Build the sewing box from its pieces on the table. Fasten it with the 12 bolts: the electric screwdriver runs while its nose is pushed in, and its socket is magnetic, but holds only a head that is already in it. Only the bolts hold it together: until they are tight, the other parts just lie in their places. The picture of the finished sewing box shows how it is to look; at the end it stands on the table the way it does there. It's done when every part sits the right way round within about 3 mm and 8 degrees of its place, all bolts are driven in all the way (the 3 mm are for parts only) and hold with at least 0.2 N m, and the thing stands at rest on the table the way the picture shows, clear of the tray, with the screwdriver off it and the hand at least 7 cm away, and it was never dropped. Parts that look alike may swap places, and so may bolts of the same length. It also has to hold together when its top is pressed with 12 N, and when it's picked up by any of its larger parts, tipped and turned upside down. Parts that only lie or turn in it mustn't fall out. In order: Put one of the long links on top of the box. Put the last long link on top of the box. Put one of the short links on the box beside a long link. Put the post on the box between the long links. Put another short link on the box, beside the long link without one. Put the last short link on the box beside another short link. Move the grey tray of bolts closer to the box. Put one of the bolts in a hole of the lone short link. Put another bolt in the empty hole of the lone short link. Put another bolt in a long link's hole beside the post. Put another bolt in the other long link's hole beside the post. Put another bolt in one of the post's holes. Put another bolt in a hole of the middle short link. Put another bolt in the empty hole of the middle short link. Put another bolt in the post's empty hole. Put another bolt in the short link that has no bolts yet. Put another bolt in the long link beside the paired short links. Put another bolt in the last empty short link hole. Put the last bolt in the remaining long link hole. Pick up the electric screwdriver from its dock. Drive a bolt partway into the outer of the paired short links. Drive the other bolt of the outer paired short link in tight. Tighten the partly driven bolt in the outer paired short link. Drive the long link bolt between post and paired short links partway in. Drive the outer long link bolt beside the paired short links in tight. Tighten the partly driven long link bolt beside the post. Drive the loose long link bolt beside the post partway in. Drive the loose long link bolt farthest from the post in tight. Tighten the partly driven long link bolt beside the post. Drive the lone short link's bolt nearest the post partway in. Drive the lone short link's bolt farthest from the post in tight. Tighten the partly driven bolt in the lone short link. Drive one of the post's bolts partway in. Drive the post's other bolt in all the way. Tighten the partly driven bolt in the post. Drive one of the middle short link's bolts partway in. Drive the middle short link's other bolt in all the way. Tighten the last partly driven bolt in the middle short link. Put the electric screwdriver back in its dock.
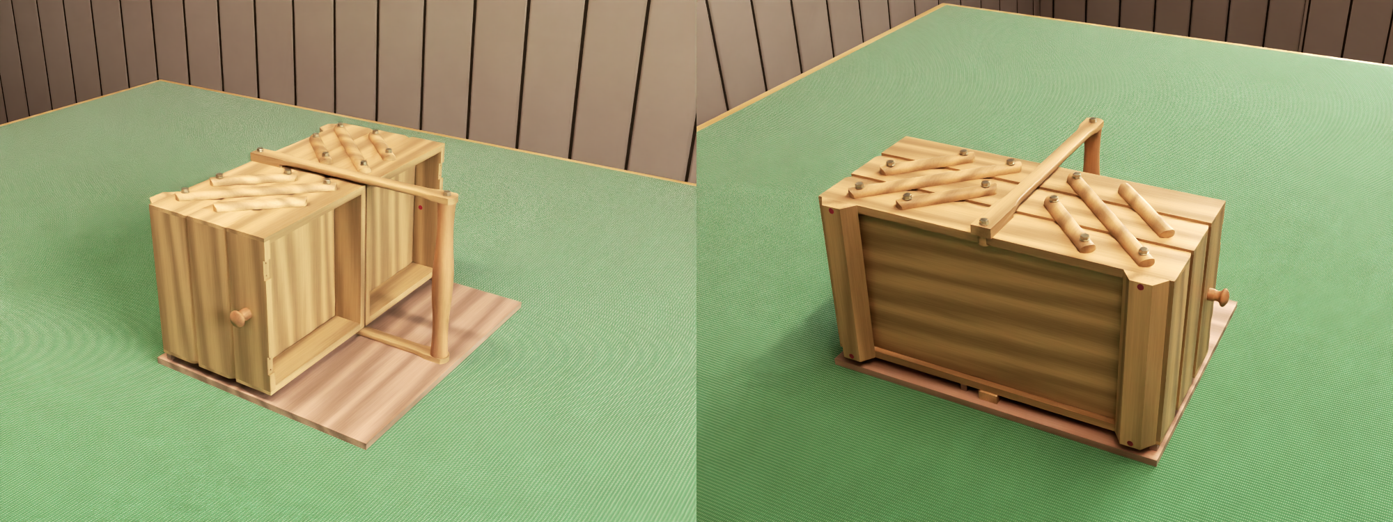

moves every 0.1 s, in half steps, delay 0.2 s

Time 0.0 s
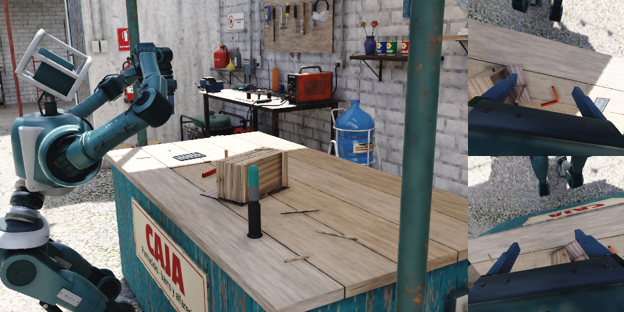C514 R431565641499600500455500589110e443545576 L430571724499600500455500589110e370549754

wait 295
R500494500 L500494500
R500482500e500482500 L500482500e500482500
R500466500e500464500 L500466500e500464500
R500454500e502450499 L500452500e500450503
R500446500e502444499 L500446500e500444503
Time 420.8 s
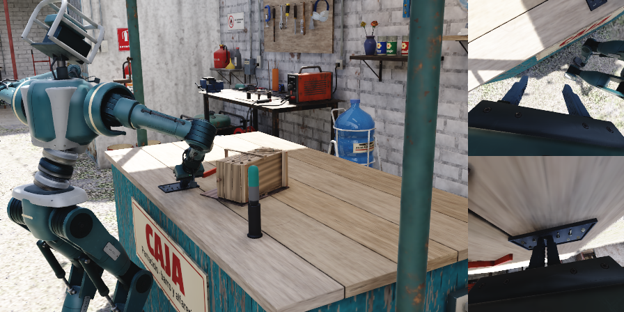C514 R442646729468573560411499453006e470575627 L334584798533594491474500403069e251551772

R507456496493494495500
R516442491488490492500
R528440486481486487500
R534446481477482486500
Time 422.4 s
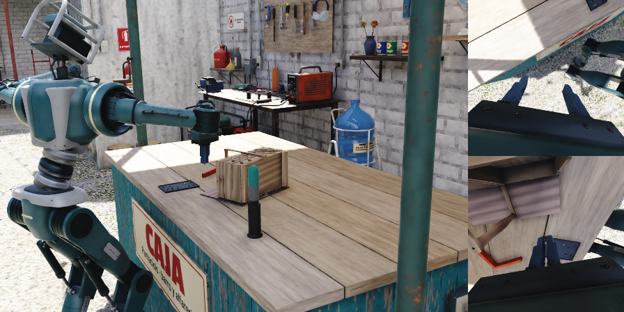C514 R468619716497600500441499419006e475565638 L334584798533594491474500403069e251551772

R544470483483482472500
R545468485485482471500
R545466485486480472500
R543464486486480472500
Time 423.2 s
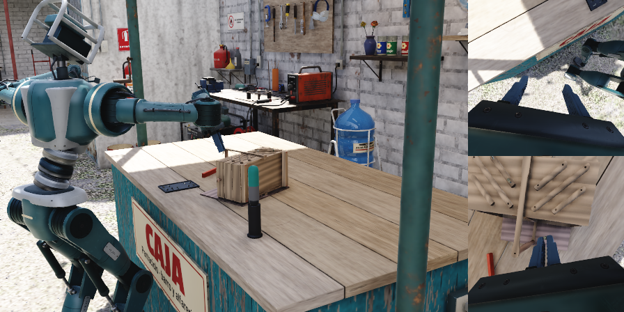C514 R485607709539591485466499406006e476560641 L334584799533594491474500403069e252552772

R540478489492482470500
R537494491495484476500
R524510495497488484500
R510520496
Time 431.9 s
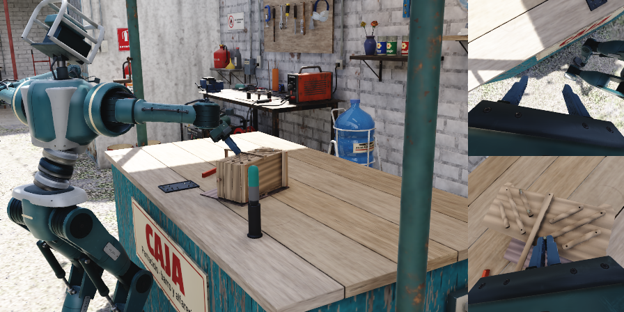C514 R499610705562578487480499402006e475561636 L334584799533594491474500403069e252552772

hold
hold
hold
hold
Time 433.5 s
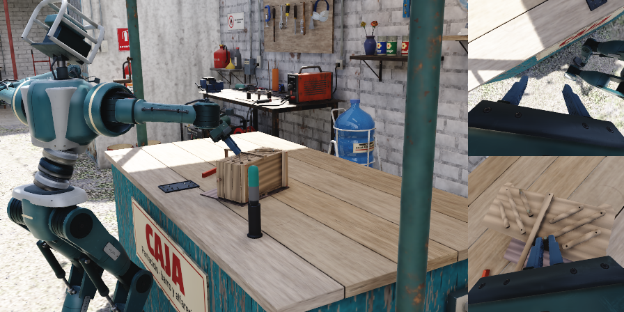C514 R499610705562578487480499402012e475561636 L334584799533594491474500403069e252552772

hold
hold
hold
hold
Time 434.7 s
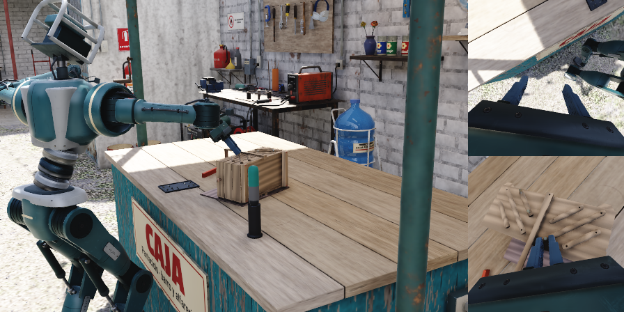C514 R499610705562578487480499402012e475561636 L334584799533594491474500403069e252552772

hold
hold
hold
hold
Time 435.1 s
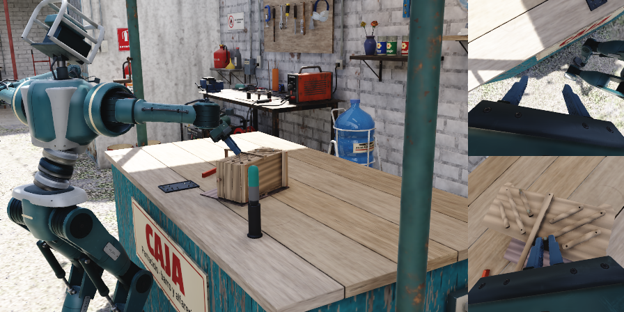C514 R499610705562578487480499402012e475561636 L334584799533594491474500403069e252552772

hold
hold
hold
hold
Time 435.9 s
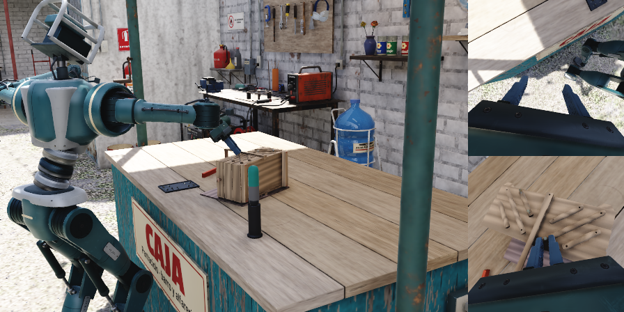C514 R499610705562578487480499402012e475561636 L334584799533594491474500403069e252552772

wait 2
R497490503
R491480505501496502500
R479476510501486507500
R472480514501478510500
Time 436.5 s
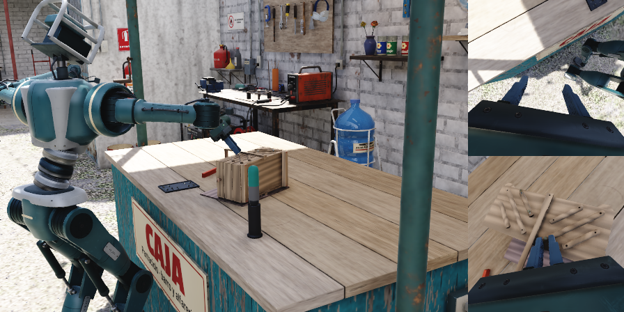C514 R498608706561578488481499402012e475560636 L334584799533594491474500403069e252552772

R469490519502470514500
R469500519500468516500
R470504518499466517500
R470504518499466517500
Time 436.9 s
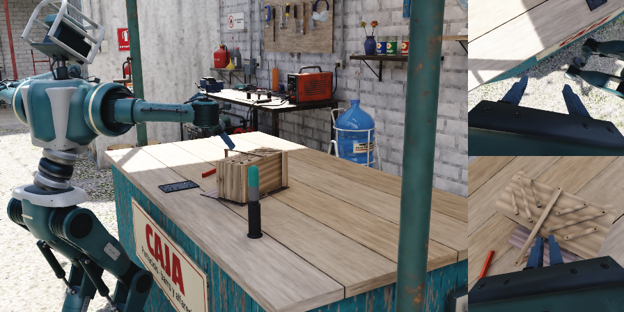C514 R492605709555584500501499400012e474559633 L334584798533594491474500403069e252552772

R469504519499466517500
R469506519496466517500
R468504518495466515500
R465504515495466515500
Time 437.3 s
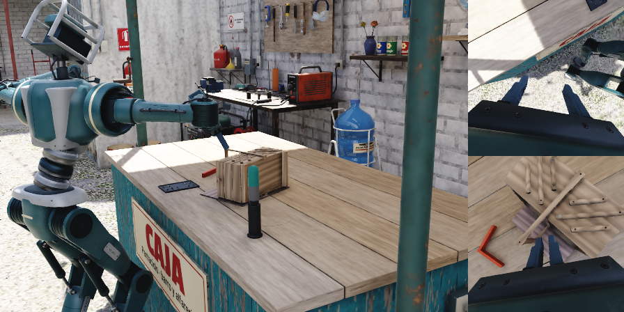C514 R485606713543590510526499403012e474559631 L334584798533594491474500403069e252552772

R462504512493466517500
R462504512493466517500
R461504510492466515500
R460502509491466514500
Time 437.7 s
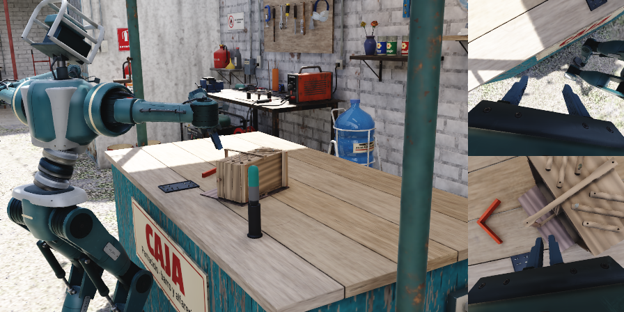C514 R477607715529594515549499413012e474559632 L334584798533594491474500403069e252552772

R458502507491466514500
R460500506489466512500
R460500503488468511500e503492519
R460500506486468512500 Le500500500
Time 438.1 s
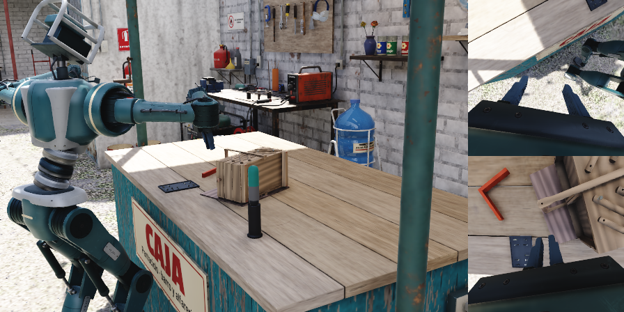C514 R469607716516598514569499427012e475559634 L334584799533594491474500403069e252552772

R460502506486466512500e505496527
R463504506485466510500
R466498506487466509500
R464504505485466508500
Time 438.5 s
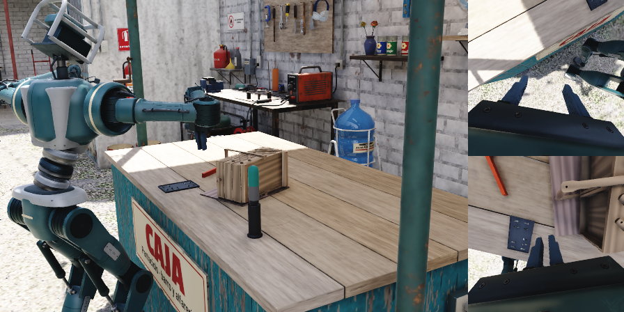C514 R461607717506600507584499446012e475558640 L335584799533594491475500403069e251551772

R467508505485466508500
R468512506484468506500
R468520506486468505500
R467526508484466503500
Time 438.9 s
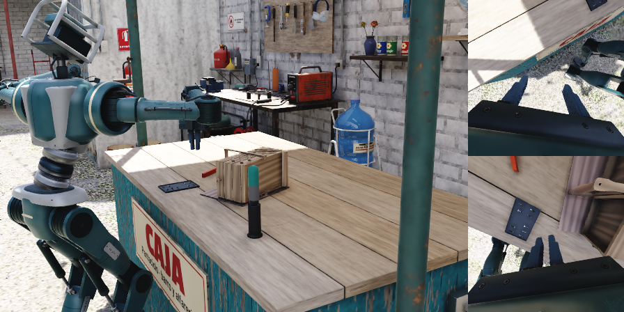C514 R454608718500600497595499468012e476559648 L334584799533594491474500403069e251551772

R468534506484466503500
R468542506483466502500
R470548508483466502500
R470552508484466500500e491516553
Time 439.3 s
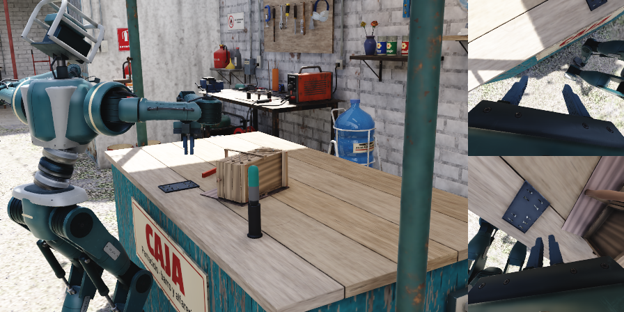C514 R447615719500599485600499493012e475562658 L334584799533594491474500403069e251551772

R471552507483466499500
R473550508485466498500
R473550508485466498500
R474554507486468496500
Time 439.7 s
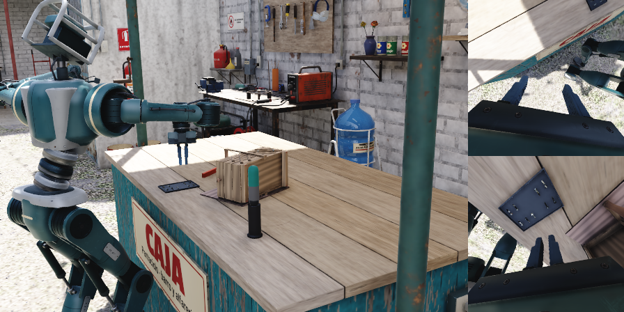C514 R441625720505596474598500518012e473566669 L334584798533594491474500403069e252552772

R476556505488472495500
R480556504489476496500
R487546503493486498500
R494534502499494498500
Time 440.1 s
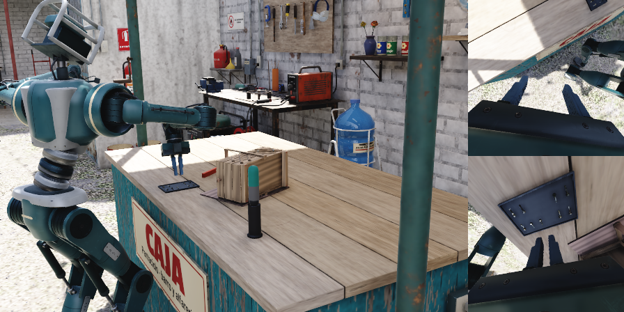C514 R437637721514593466593500538012e469571679 L334584799533594491474500403069e252552772

R498518501
hold
R500500500500500500500
hold
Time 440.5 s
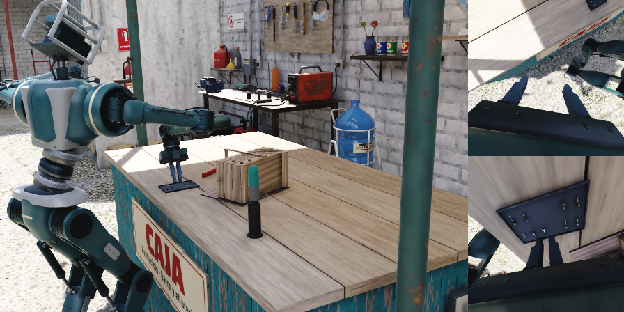C514 R436641722516593466591500541012e468574681 L334584799533594491474500403069e252552772

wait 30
R500502500495500497500
R500504500488500495500
R498508501478500490500e477494547
R498510501470498487500e466486564
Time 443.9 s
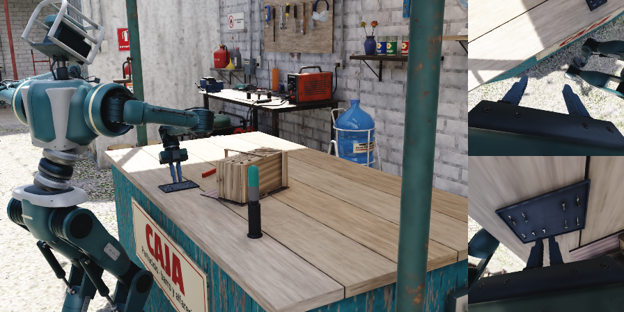C514 R436642722517591462591500541012e467574683 L334584798533594491474500403069e252552772

R500508503468498485500e458486571
R498508501468498485500e457492564
R498510501477498488500e463496548
R500510503483498493500
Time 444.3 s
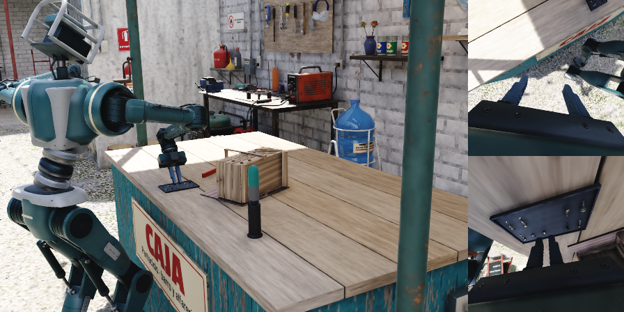C514 R436643722526578443591500542012e459572696 L334584799533594491474500403069e252552772

R501512502e485496519
R500514500
R500506500
R500502500
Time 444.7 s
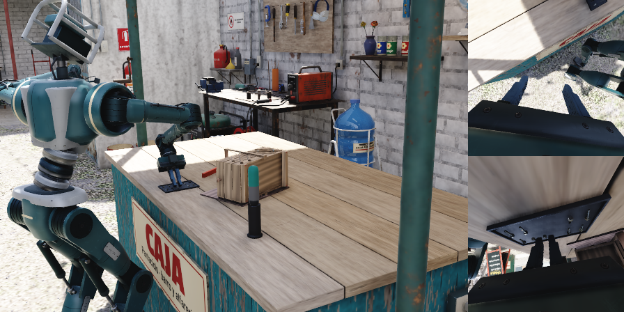C514 R436646722529573438591500542012e455571701 L334585798533594491474500403069e252552772

R500502500500500500488
hold
hold
hold
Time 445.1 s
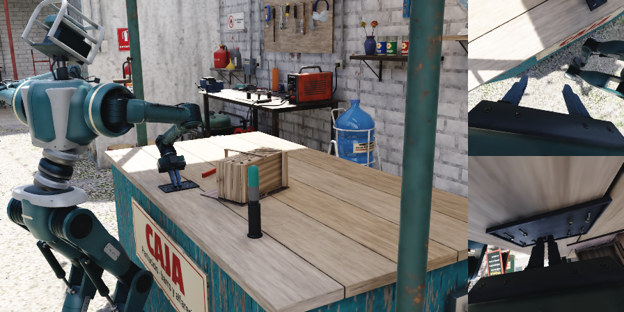C514 R436646722529573438591500542006e455572701 L334584799533594491474500403069e252552772

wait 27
R500494500e501488502
R500482500
R504462499503502500500e510456499
R512442495507504502500
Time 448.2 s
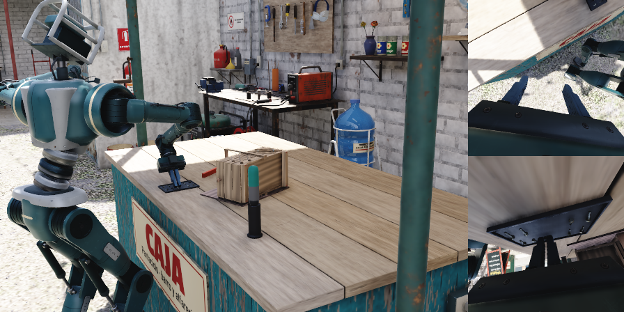C514 R436644723529573438591500542006e455570702 L334584799533594491474500403069e252552772

R523426496512508505500
R533416492518512508500
R542414490522514510500
R545414487525514510500
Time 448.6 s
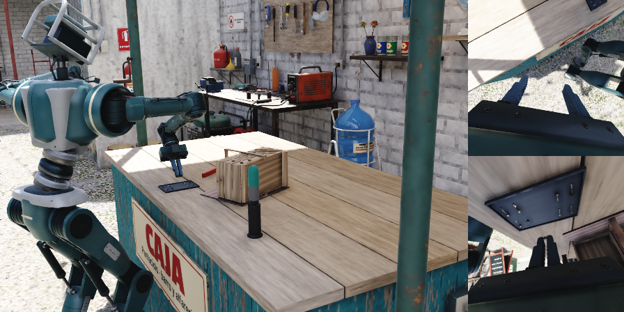C514 R440630721523579444593499538006e462558694 L334584799533594491474500403069e252552772

R545414487526514509500e540444412
R547412490526514509500
R549418492526516509500
R552432489528516508500
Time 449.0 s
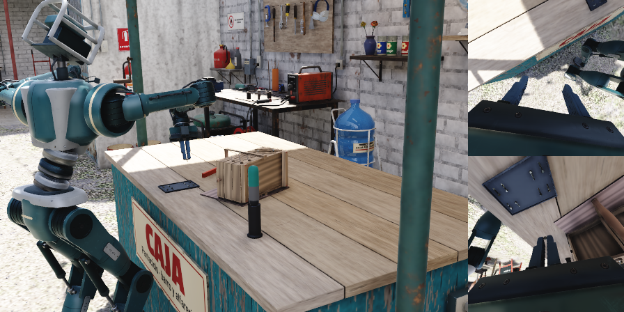C514 R449612719513590459596500528006e471546676 L334584799533594491474500403069e252552772

R556452488532516506500
R557472490532516506500
R560486490534518505500
R559496491532518504500
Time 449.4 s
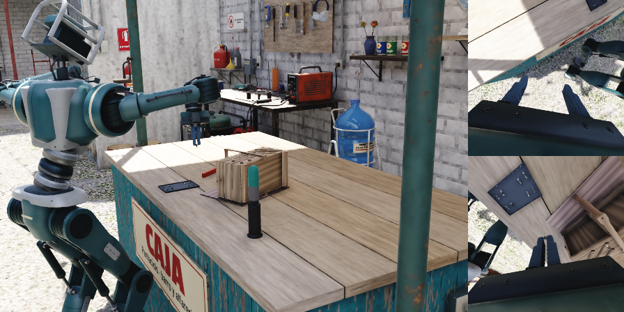C514 R460602717504598479599500516006e475544657 L334584798533594491474500403069e252552772

R557500490534516502500
R560500490534516502500
R562500489533518501500
R563500490534518499500
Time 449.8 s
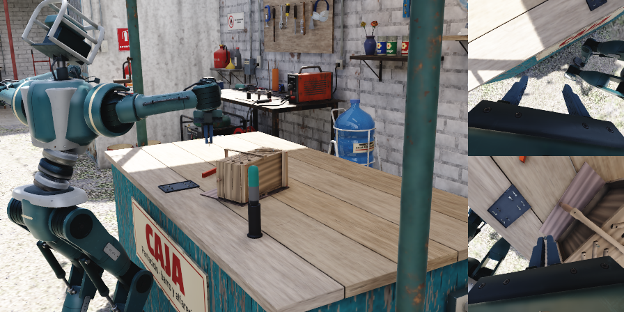C514 R473601715500600503600500504006e475548639 L334584799533594491474500403069e252552772

R563500490534518499500
R563498487534518497500
R563496487533518495500
R559492488533516495500
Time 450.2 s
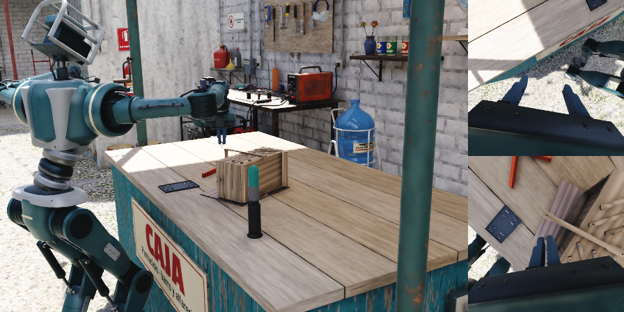C514 R486601712503596527600500490006e472552625 L334584799533594491474500403069e252552772

R559490488533516495500
R560490487534516494500
R560498487532516494500
R557510490529516493500
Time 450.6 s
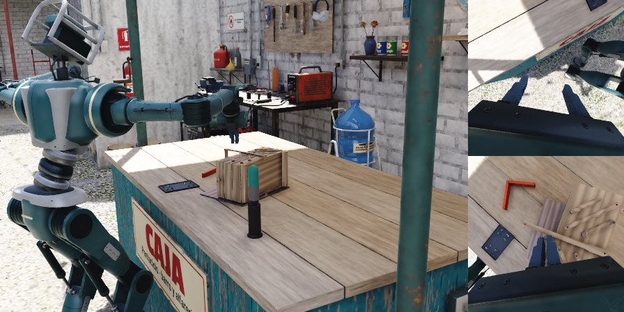C514 R498600710511587548598500479006e468555614 L334584799533594491474500403069e252552772

R543520492522512494500
R522526494
R506522498503502497500
hold
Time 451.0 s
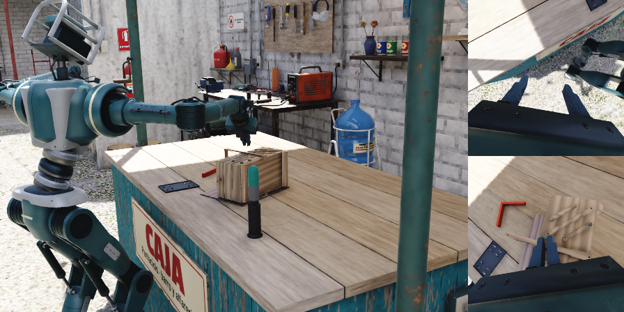C514 R507604708518578560596500471006e465557609 L334584798533594491474500403069e252552772

hold
hold
hold
hold
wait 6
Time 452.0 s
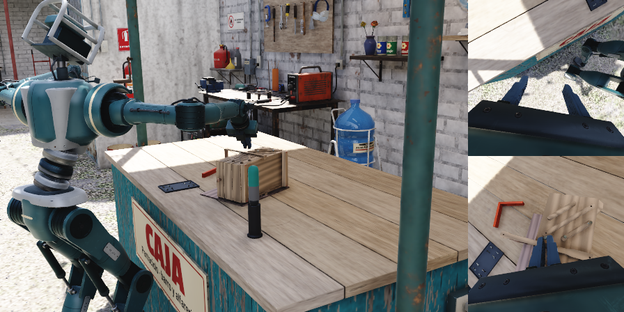C514 R507605708519578560596500470006e465557609 L334584799533594491474500403069e252552772

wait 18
R500502503
R502502506
R504504510
R505502512
R504502510
R504502510
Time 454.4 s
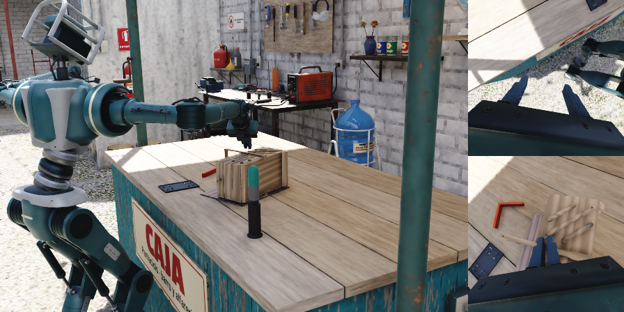C514 R508606710519578560596500470006e466557611 L334584799533594491474500403069e252552772

R502504509
R502506509
R502506506
R501506502
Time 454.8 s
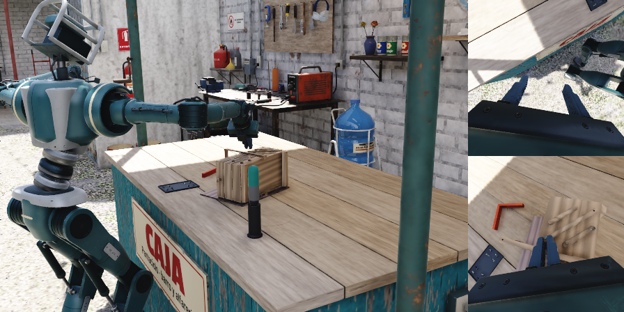C514 R508606712519578560596500470006e467557613 L334584799533594491474500403069e252552772

R500506500
R500506500
R500506500
R500508500
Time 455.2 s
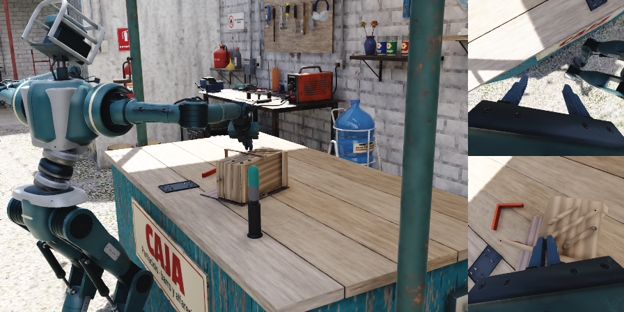C514 R508608712519578560595499470006e467557613 L334584798533594491474500403069e252552772

R501508502
R500506500
R500504500
hold
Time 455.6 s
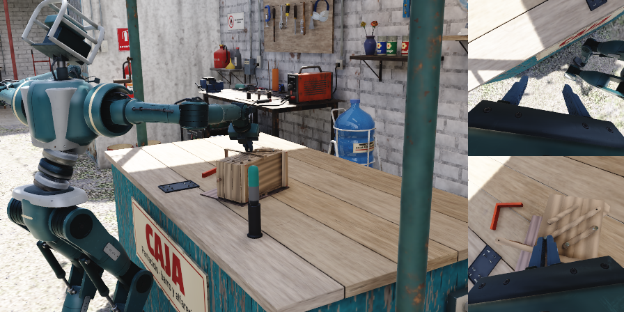C514 R509609712519578560596500470006e467557613 L334584798533594491474500403069e252552772

hold
hold
hold
hold
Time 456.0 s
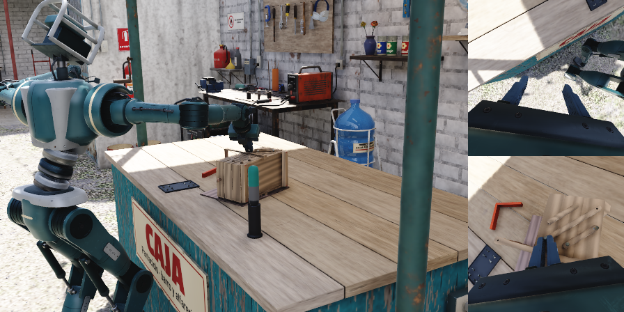C514 R509609712519578560596500470006e467557613 L334584799533594491474500403069e252552772

hold
hold
hold
hold
hold
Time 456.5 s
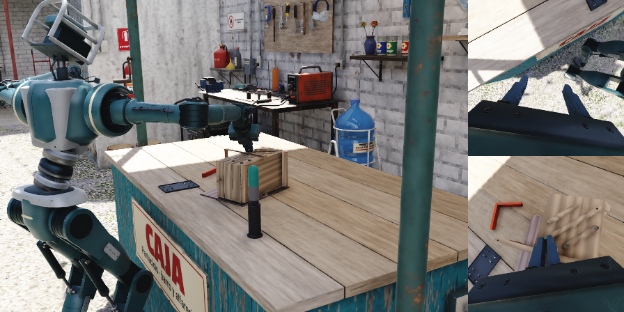C514 R509609712519578560596500470006e467557613 L334584799533594491474500403069e252552772

hold
R500500500500500500514
R500500500500500500506
hold
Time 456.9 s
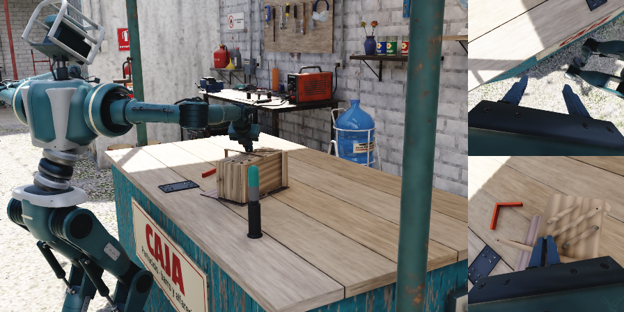C514 R509609712519578560596500470006e467557613 L334584799533594491474500403069e252552772

hold
hold
hold
hold
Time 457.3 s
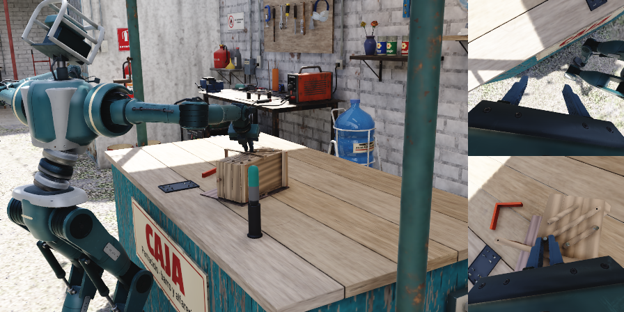C514 R509609712519578560596500470012e467557613 L334584799533594491474500403069e252552772

hold
hold
hold
hold
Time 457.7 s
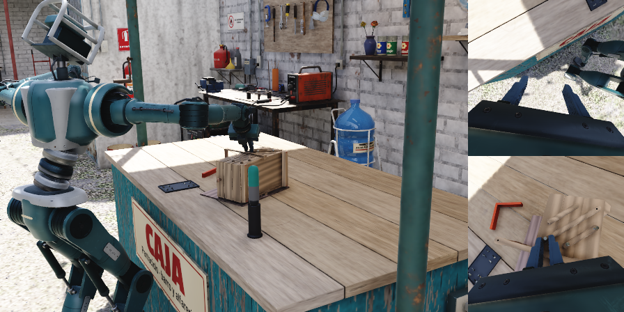C514 R509609712519578560596500470012e467557613 L334584799533594491474500403069e252552772

hold
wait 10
R497490497
R492478494498498501500
R475468498490492504500
